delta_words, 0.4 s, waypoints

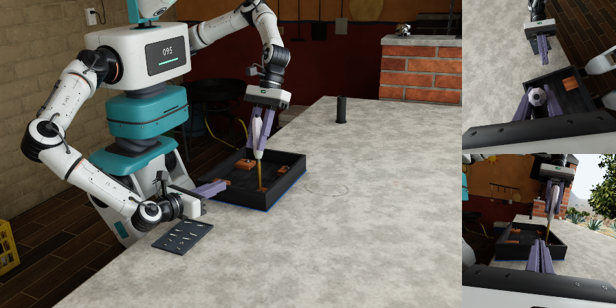R -61 556 1140, 67 8 74, 74 0 -67, 2. L 45 466 1206, -28 90 -32, -75 0 67, 28. Base. Camera 637, -2 38 93, 100 5 0

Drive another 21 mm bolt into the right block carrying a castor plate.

R away 1 tipaway 0 close 2 L left 5 up 64 near 3 tipaway 0 close 28 B500500500
